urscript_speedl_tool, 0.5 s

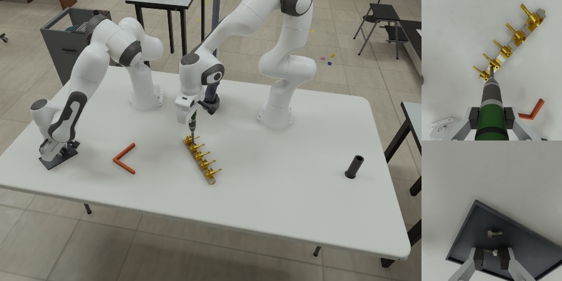R -681 1059 945, 0 100 0, -24 0 -97, 21. L -66 861 978, 0 100 0, -39 0 -92, 31. Camera 1075, 1 72 70, 100 -2 0

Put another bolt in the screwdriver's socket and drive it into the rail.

speedl(in_tool([0.000, 0.000, -0.026, 0.00, 0.00, 0.15]), a=5) # right
rq_move(187) # right
speedl(in_tool([0.000, 0.000, 0.013, 0.00, 0.00, 0.00]), a=5) # left
rq_move(254) # left
